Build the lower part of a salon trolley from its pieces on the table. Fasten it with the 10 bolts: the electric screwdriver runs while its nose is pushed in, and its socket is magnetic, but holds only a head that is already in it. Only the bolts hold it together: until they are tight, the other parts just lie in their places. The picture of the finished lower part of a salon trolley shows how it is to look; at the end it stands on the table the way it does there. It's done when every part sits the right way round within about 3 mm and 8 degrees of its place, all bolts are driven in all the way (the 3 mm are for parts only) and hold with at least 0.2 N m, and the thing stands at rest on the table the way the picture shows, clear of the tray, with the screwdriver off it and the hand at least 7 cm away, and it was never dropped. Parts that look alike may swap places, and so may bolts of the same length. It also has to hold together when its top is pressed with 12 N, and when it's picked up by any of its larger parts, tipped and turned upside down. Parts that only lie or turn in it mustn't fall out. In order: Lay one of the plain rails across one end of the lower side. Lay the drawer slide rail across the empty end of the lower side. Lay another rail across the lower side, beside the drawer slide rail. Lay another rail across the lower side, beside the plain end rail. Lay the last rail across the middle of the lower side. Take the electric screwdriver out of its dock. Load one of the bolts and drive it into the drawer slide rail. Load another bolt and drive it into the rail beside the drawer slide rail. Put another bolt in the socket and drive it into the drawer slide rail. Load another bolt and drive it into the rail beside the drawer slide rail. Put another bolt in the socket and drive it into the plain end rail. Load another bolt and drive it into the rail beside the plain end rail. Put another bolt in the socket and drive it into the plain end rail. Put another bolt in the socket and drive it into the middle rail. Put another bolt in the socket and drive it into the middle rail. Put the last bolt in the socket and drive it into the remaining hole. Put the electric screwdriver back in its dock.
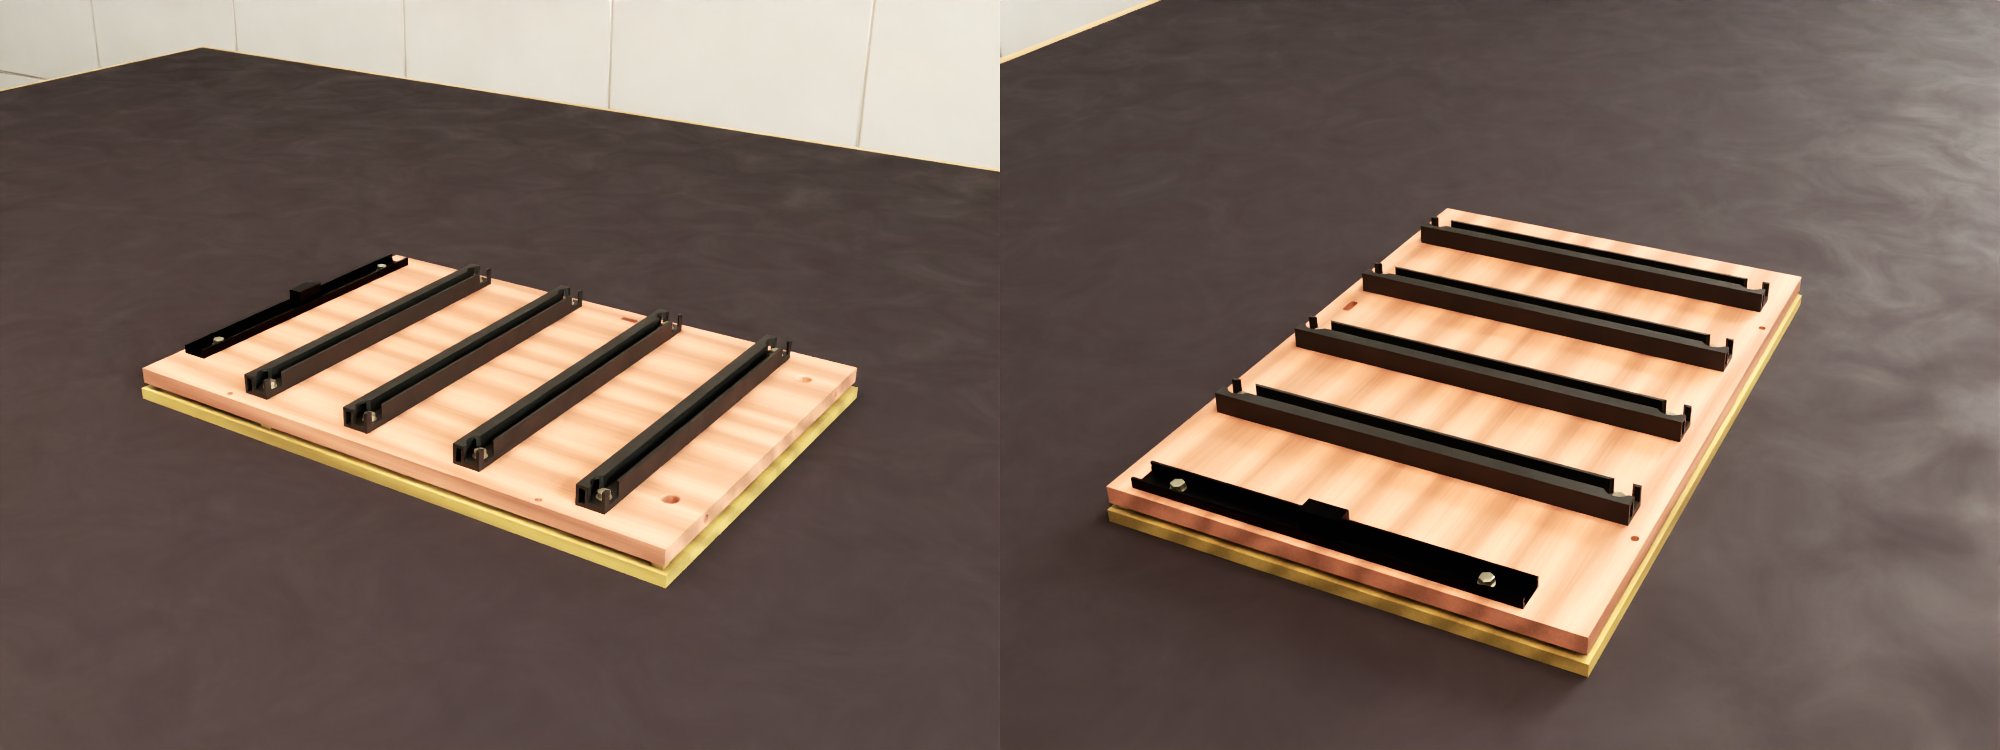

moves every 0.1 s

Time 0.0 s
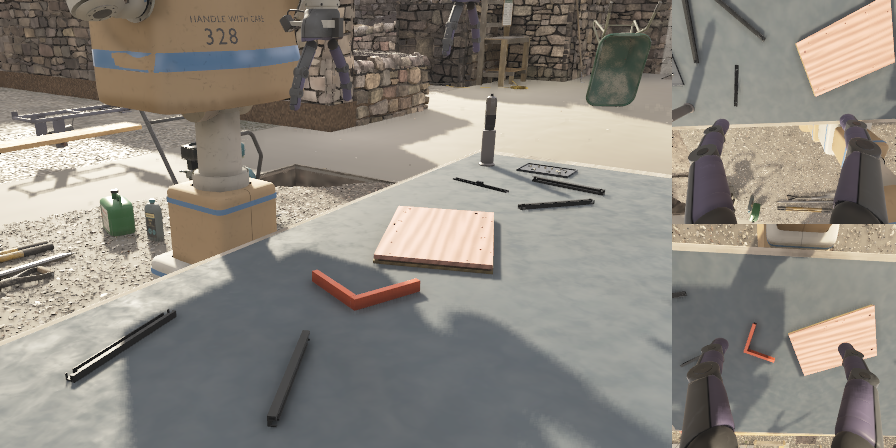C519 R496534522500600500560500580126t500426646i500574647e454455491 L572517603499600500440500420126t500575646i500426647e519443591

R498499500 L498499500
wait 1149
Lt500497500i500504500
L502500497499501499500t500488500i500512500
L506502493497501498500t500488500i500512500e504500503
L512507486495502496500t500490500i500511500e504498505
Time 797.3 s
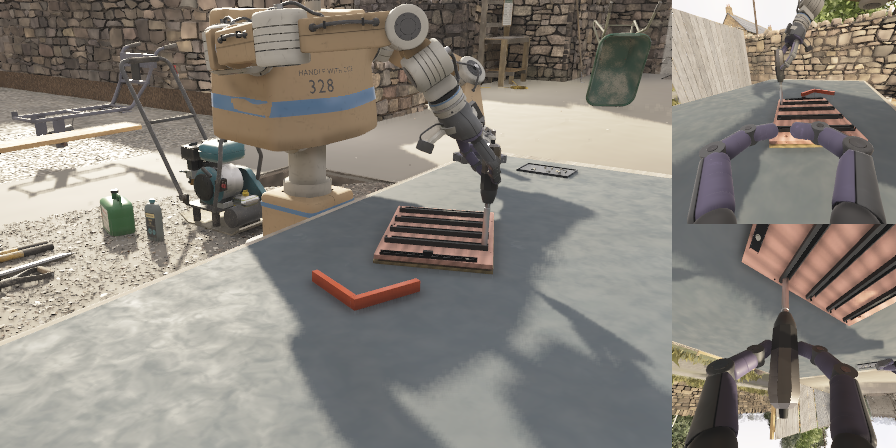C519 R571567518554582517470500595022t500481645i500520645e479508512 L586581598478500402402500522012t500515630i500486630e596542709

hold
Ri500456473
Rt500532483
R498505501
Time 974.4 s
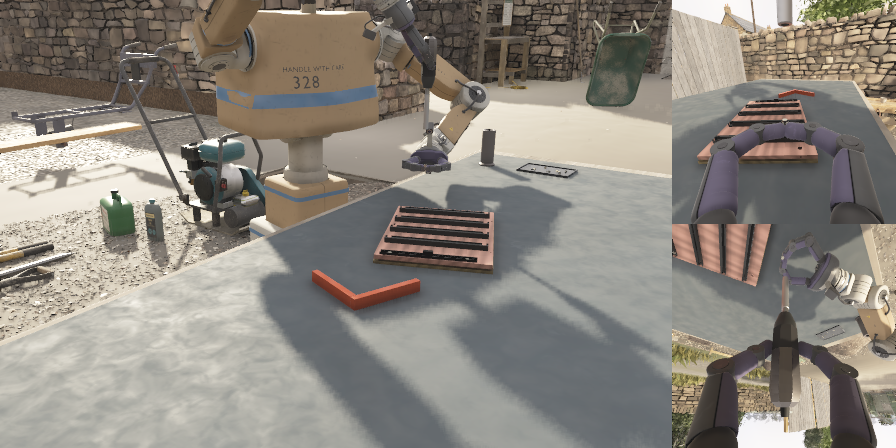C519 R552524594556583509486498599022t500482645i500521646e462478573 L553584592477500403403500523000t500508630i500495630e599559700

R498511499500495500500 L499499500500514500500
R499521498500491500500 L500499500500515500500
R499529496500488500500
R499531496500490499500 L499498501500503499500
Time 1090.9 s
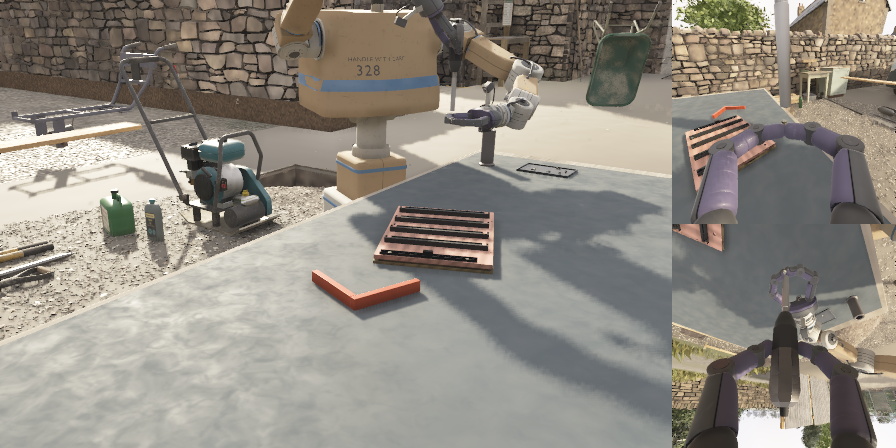C519 R571518620557582509486499599022t500481645i500520645e492474657 L571561619416500445445500584000t500507629i500494630e641544715

L500492504
L499491503
L499492502
L499493501e497502499
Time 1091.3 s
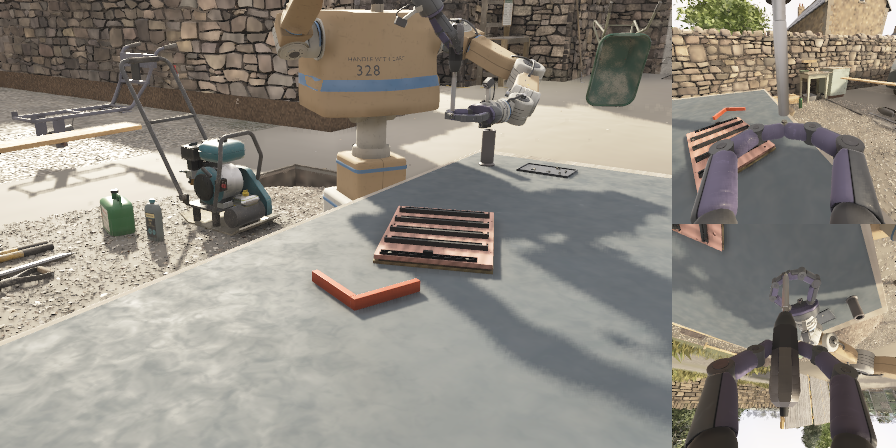C519 R571518620557582509486499599022t500481645i500520645e492474657 L572558620416500445445500584000t500507629i500494630e642543716

L499494501
hold
hold
L500498501
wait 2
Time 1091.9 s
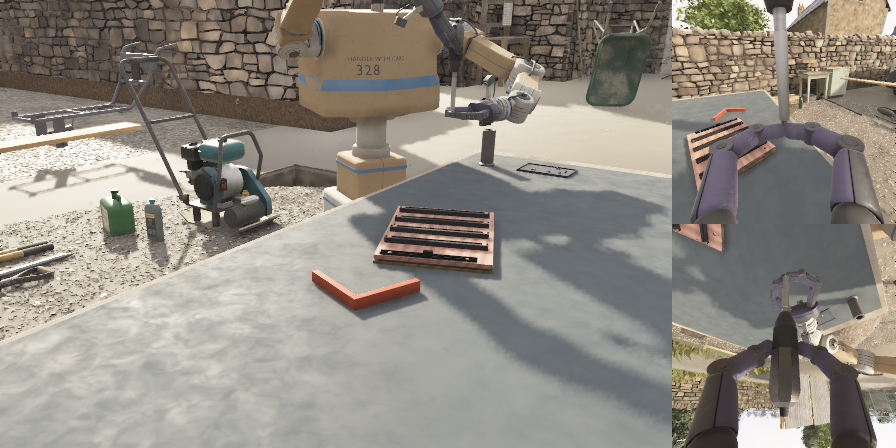C519 R571518620557582509486499599022t500481645i500520645e492474657 L572557619416500445445500584000t500507629i500494630e642544716

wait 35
L498498501
hold
hold
hold
hold
hold
hold
hold
hold
hold
hold
hold
hold
hold
hold
hold
hold
hold
hold
hold
hold
hold
hold
hold
hold
hold
hold
hold
hold
hold
hold
hold
hold
hold
hold
Lt500497499
hold
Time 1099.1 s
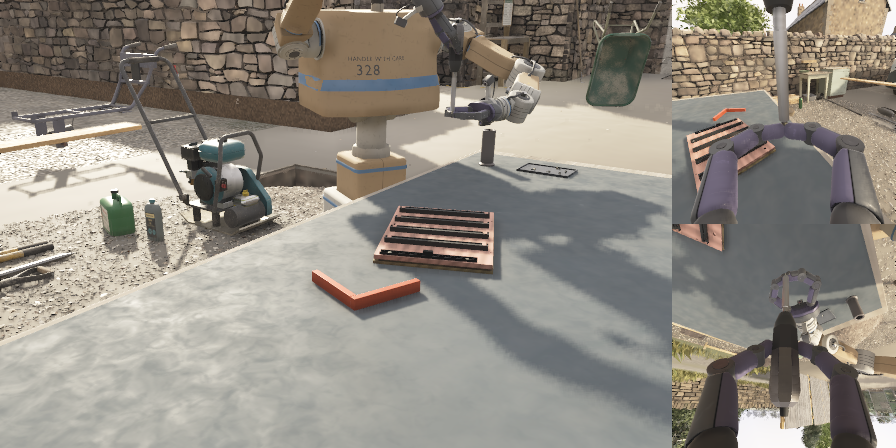C519 R571518620557582509486499599022t500481645i500520645e492474657 L571557619416500445445500584000t500507629i500494630e642544716

hold
hold
L499498502
L499495502
L499494501
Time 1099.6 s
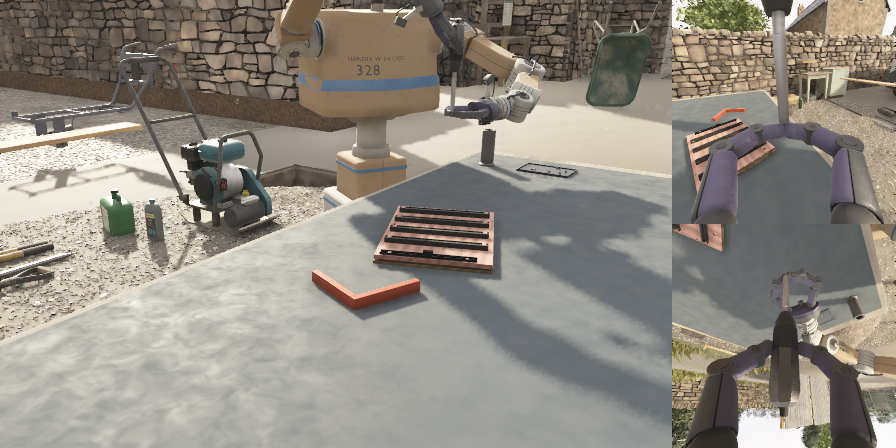C519 R571518620557582509486499599022t500482645i500520645e492474657 L571556620416500445445500584000t500507630i500494630e642543716

L499495501
R498500502 Li500507495
hold
hold
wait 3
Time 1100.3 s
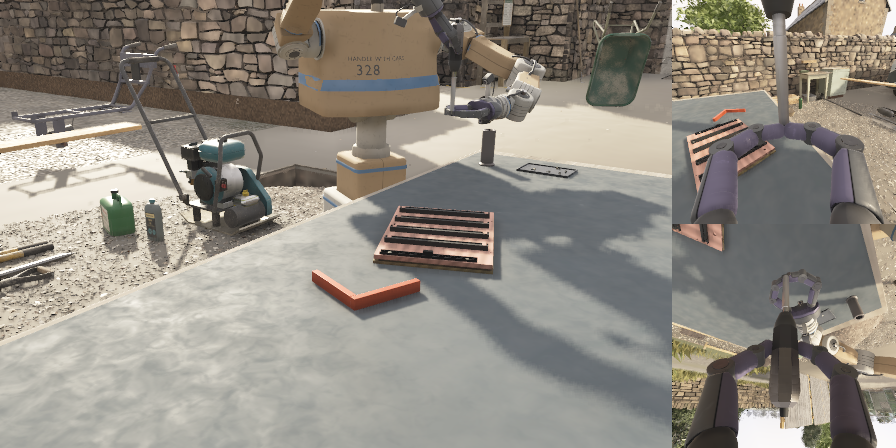C519 R571518620557582509486499599022t500482645i500520645e492474657 L571556620416500445445500584000t500507630i500494630e642543716

hold
hold
Lt500497498
hold
hold
hold
hold
hold
hold
hold
hold
hold
hold
hold
hold
hold
hold
hold
Li500506496
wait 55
Lt500499499i500503498
L500498501t500501500i500499500
L500499501t500503500i500497500
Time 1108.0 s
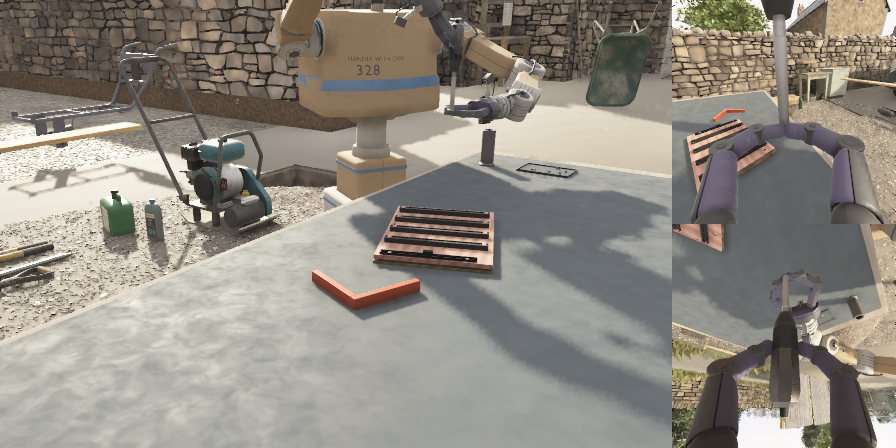C519 R571518620557582509486499599022t500482645i500520645e492474657 L571556619416500445445500584000t500508630i500494630e642543716

Lt500505500i500495500
L499499502t500507500i500493500
L501501503t500507500
L504503504i500496501
